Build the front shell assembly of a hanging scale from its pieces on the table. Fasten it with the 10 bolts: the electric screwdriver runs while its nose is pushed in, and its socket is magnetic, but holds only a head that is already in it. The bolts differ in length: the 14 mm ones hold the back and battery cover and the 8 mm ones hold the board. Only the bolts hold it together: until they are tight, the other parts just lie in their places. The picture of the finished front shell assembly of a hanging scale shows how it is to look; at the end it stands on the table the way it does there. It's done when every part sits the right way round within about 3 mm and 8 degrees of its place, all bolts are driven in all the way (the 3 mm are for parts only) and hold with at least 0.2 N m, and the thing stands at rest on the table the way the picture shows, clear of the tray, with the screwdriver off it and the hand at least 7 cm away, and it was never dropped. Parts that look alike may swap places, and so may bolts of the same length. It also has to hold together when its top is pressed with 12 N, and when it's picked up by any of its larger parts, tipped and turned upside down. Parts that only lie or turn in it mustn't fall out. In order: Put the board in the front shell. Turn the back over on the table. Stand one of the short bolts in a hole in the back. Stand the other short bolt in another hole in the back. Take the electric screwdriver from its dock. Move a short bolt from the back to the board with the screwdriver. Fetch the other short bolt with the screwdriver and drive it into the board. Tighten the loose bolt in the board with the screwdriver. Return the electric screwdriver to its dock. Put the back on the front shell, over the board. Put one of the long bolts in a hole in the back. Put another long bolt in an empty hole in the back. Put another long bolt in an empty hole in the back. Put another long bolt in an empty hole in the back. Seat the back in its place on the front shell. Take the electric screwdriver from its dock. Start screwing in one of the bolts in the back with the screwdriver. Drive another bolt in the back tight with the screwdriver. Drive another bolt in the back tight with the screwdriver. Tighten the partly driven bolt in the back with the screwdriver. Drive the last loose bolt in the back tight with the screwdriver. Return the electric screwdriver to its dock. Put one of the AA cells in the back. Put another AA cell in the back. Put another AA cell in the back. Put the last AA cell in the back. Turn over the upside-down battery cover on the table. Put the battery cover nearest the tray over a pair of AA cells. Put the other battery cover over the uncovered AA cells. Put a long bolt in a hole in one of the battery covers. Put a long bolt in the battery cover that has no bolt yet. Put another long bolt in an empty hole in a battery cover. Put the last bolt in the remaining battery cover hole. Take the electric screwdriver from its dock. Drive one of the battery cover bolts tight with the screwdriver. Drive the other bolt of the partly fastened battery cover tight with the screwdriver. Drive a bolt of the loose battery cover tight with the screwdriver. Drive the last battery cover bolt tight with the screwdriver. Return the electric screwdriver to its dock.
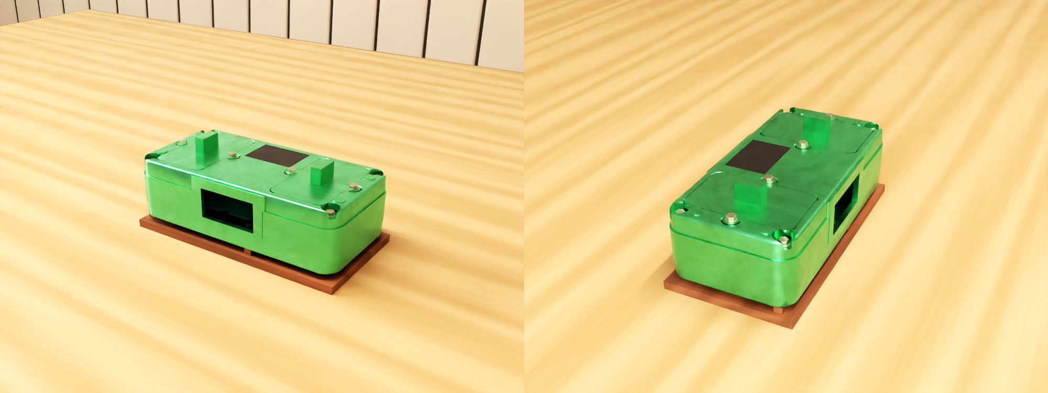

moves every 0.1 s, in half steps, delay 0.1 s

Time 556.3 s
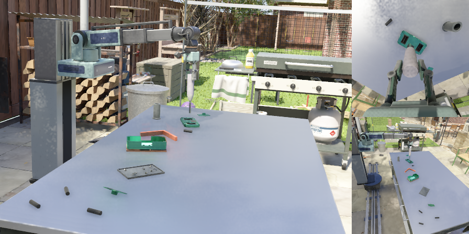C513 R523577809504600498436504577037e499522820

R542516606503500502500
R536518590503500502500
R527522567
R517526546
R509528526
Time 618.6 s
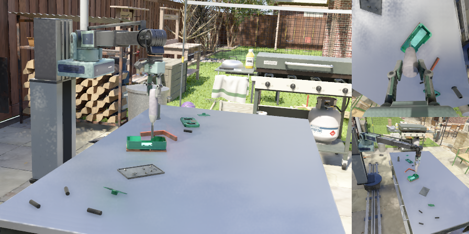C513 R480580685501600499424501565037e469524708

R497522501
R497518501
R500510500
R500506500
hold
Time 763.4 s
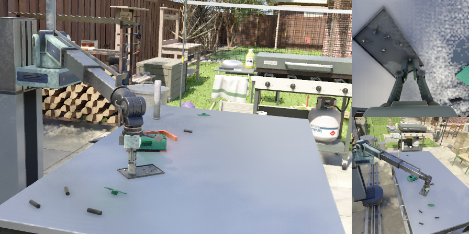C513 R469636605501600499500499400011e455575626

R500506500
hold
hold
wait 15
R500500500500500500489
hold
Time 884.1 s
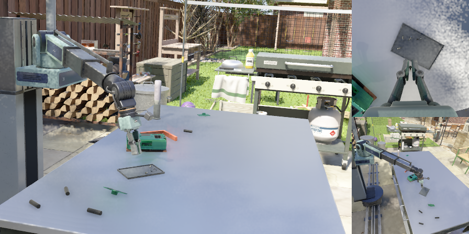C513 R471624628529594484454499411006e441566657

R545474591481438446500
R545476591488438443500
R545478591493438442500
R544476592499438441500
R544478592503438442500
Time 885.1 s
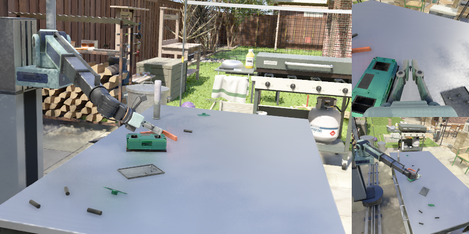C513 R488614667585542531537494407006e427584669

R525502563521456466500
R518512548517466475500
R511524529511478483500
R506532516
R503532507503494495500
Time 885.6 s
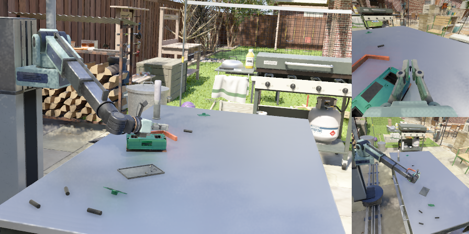C513 R493615679579517559561493421006e436597665

R501526503
R501518503
R502512501
hold
hold
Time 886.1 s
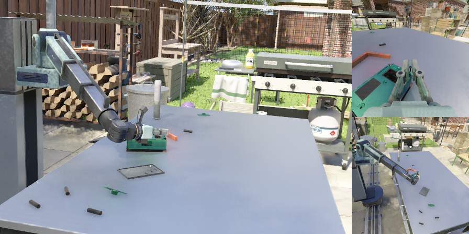C513 R494620681577514562563492423006e437603664

hold
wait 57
R497500501
R496504499
R493508500
R493510500
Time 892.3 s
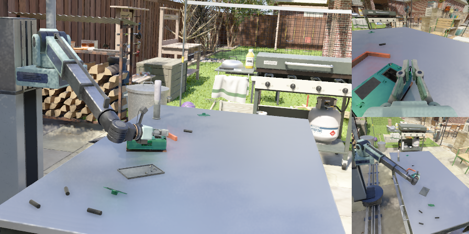C513 R493620680577514562563493423006e437604664

R492508502
R494506501
R497506501
hold
R500504500
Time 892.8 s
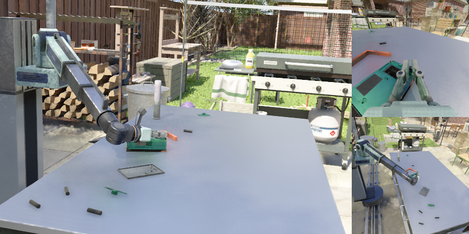C513 R492622681577514562563493423006e435605664

hold
R500504500
hold
R500504500
hold
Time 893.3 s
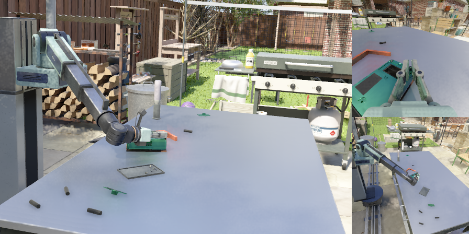C513 R492623680577514562563493423006e435606664

R500504500
hold
hold
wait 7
R500500500500500500505
hold
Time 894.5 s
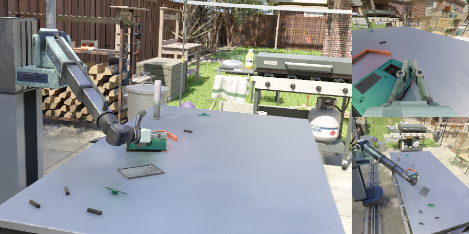C513 R492623680577514562563493423006e435606664

hold
hold
hold
hold
hold
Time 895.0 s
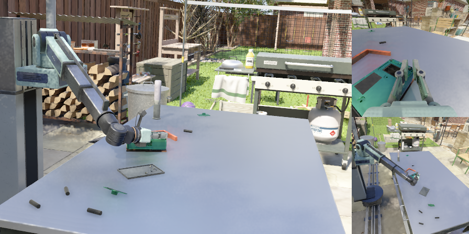C513 R492623680577514562563493423011e435606664

hold
hold
hold
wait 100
R500496500
R500488500
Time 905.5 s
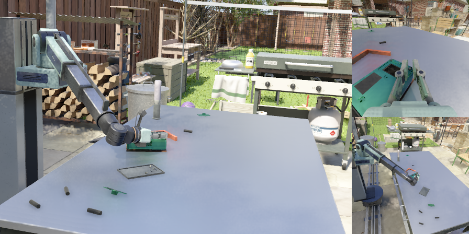C513 R492623680577514562563493423011e435606664

R500472500499500502500
R499454502
R498448503496504507500
R495452504491506513540
R489464505484512523540
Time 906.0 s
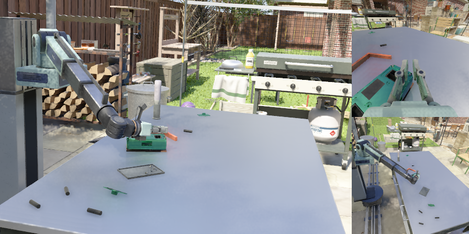C513 R492616681578517561562493422011e435600665

R484474506476516535540
R477484509471522546540
R472492510466526557540
R469500510464530565540
R466506511463530569521
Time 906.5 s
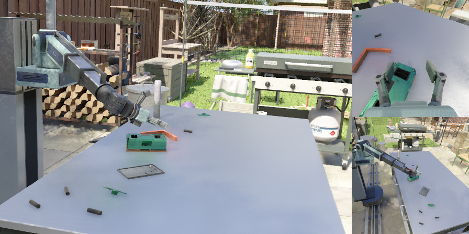C513 R488612682575550544553495416089e432580675

R464506510466532571500
R464508510468532572500
R464508510472532573500
R464508510474530574500
R468506508480528569500
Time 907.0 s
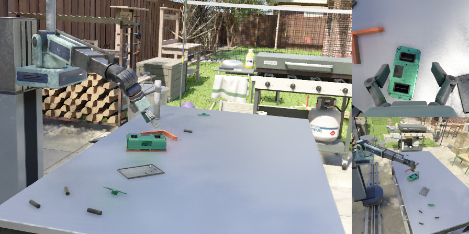C513 R481613685545588515535498406096e437561693

R471506507485524562500
R477506506488520550500
R481504507492516540500
R486504507494512530500
R489502505498508521500
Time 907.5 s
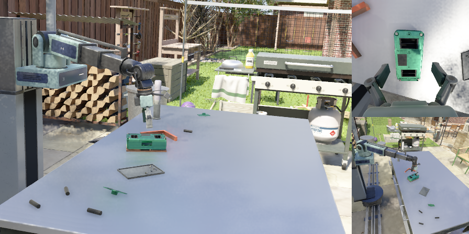C513 R475614686510600501521499402096e451555702

R493502503498504513500
R496500502499502509500
hold
hold
hold
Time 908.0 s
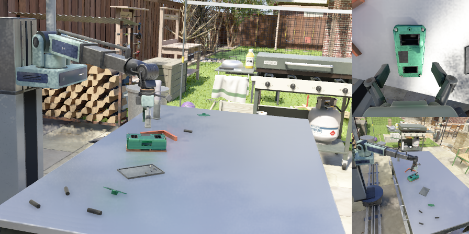C513 R474615687501600499518499402096e455555703

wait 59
R500504500
R500510500500502500500
R500522500
R499538502
R499548502500502500500
R499550502
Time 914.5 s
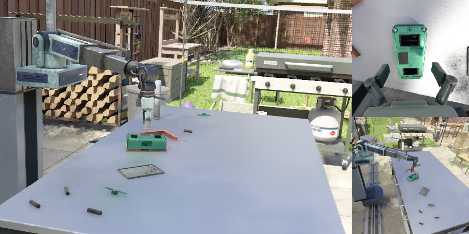C513 R474618687501600499517499401096e455558703

R497544501500502500500
R498536499
R498528499
R500524500
R500520500
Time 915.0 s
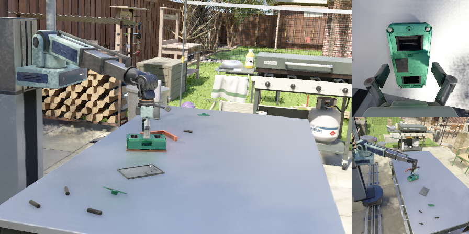C513 R474627687501600499516499401096e455566703

R501514498
R501508498
hold
R500502500
hold
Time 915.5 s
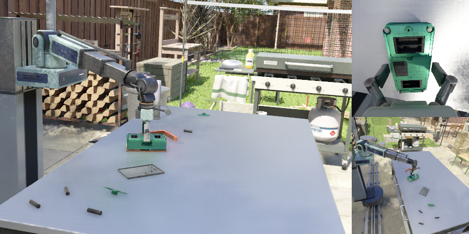C513 R474630687501600499516499401096e455568703

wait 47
R500500500500500500460
R500500500500500500460
R500500500500500500460
R500500500500500500460
R500500500500500500490
R500500500500500500490
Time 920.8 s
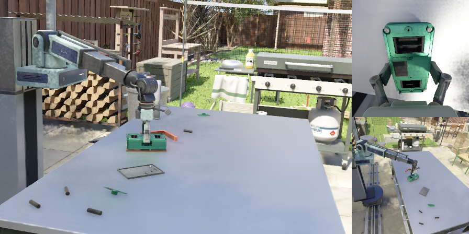C513 R474630687501600499516499401085e455568703

R500500500500500500490
hold
hold
hold
hold
hold
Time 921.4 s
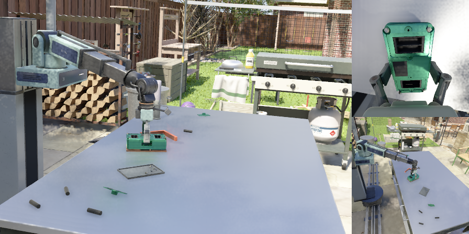C513 R474630687501600499516499401085e455568703

hold
hold
hold
hold
hold
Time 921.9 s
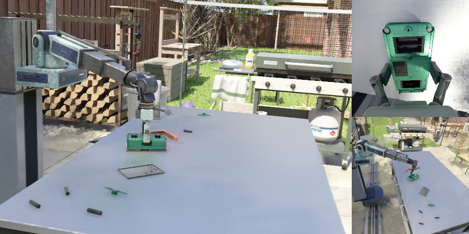C513 R474630687501600499516499401085e455568703

hold
hold
hold
hold
hold
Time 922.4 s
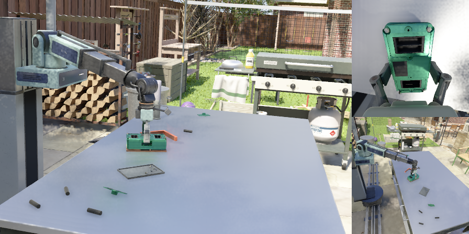C513 R474630687501600499516499401085e455568703

hold
hold
hold
hold
hold
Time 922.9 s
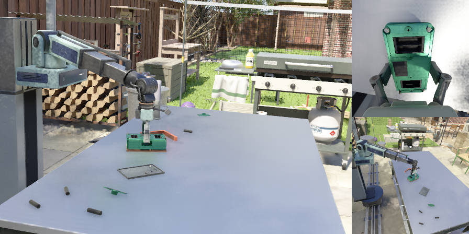C513 R474630687501600499516499401085e455568703

hold
hold
hold
hold
hold
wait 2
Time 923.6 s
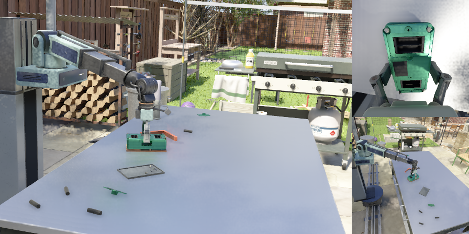C513 R474630687501600499516499401085e455568703

hold
hold
hold
hold
hold
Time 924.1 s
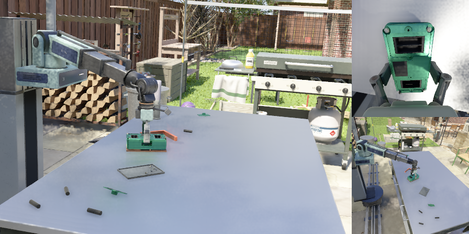C513 R474630687501600499516499401085e455568703

hold
hold
hold
hold
hold
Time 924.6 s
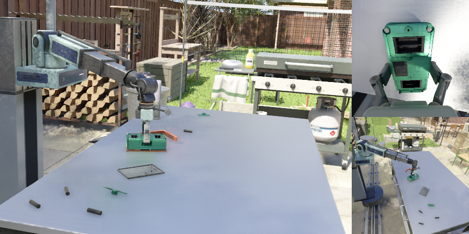C513 R474630687501600499516499401085e455568703

hold
hold
hold
hold
hold
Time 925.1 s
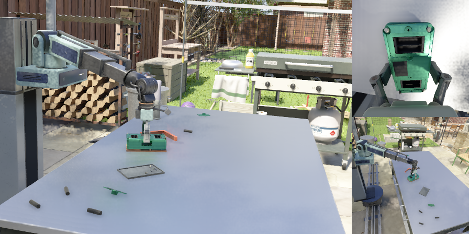C513 R474630687501600499516499401085e455568703

hold
hold
hold
hold
hold
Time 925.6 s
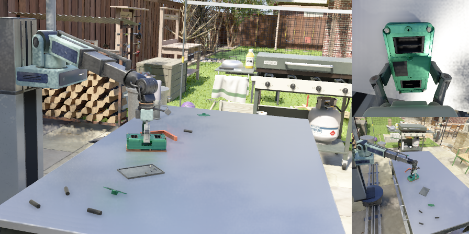C513 R474630687501600499516499401085e455568703

hold
hold
hold
hold
hold
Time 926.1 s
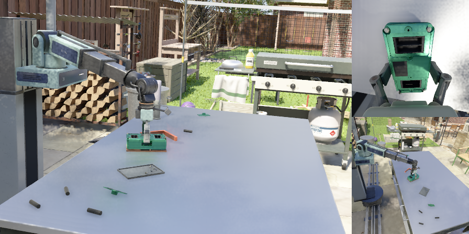C513 R474630687501600499516499401085e455568703

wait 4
R500498500
R500492500
R502486501500502500500
R502484501500504500500
R501488503
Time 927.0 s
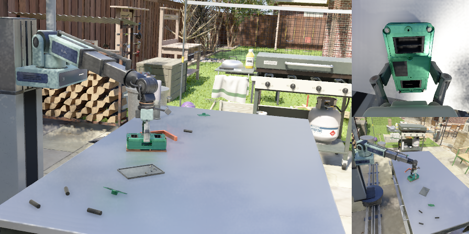C513 R474629687501600499516499401085e455568703

R501496503500506500500
R501504503
R502510501
R500512500
R500510500
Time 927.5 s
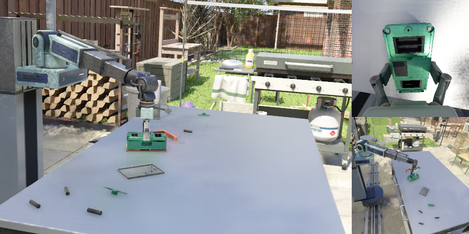C513 R474628687501600499513499401085e455567704

R500508500
hold
hold
hold
hold
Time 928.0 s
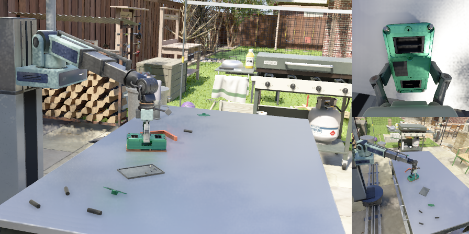C513 R474630687501600499512499401085e455568704

hold
hold
hold
hold
hold
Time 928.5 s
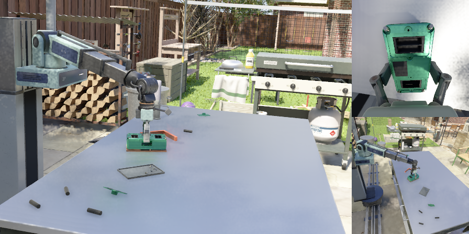C513 R474630687501600499512499401085e455568704

hold
hold
hold
hold
hold
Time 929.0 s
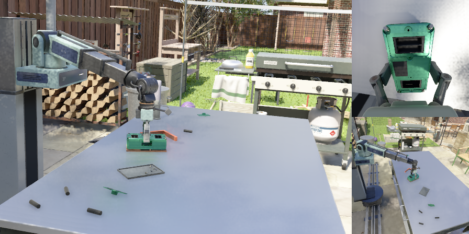C513 R474630687501600499512499401085e455568704

hold
hold
hold
hold
hold
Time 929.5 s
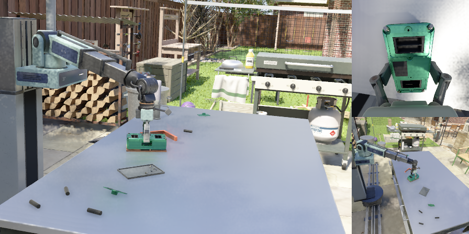C513 R474630687501600499512499401085e455568704

hold
hold
hold
hold
hold
hold
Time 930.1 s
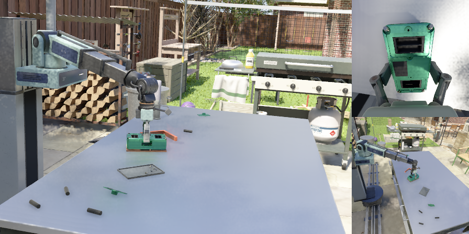C513 R474630687501600499512499401085e455568704

hold
hold
hold
hold
hold
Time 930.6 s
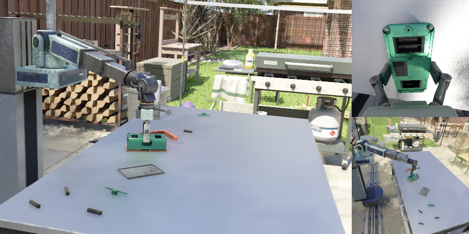C513 R474630687501600499512499401085e455568704

hold
hold
hold
hold
hold
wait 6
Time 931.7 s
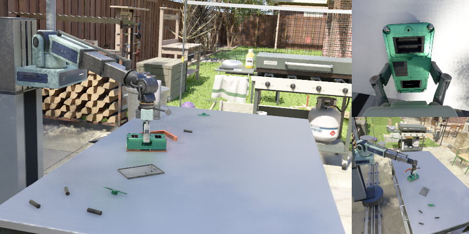C513 R474630687501600499512499401085e455568704

hold
hold
hold
hold
hold
hold
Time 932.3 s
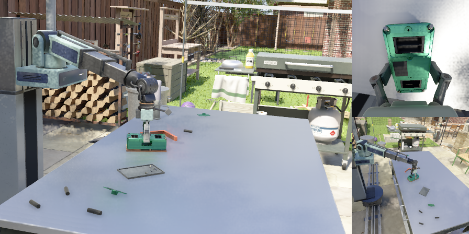C513 R474630687501600499512499401085e455568704

hold
hold
hold
hold
hold
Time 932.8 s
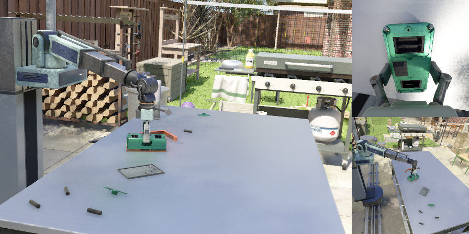C513 R474630687501600499512499401085e455568704

hold
hold
hold
hold
hold
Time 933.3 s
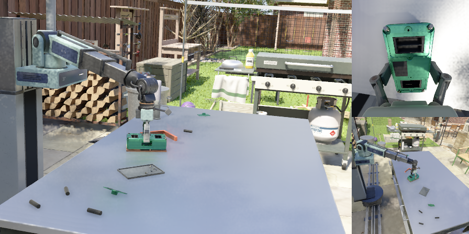C513 R474630687501600499512499401085e455568704

hold
hold
hold
hold
hold
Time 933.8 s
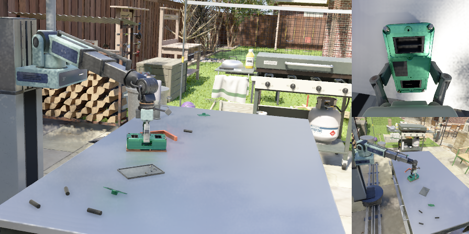C513 R474630687501600499512499401085e455568704

hold
hold
hold
hold
hold
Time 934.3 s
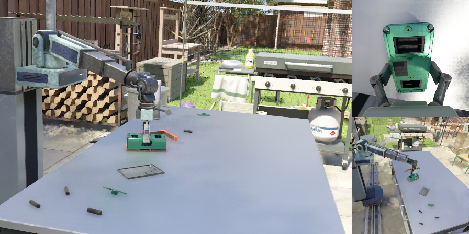C513 R474630687501600499512499401085e455568704

hold
hold
hold
hold
hold
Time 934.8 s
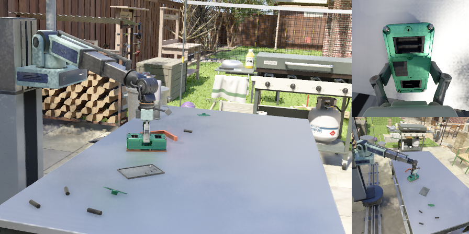C513 R474630687501600499512499401085e455568704

hold
hold
hold
hold
hold
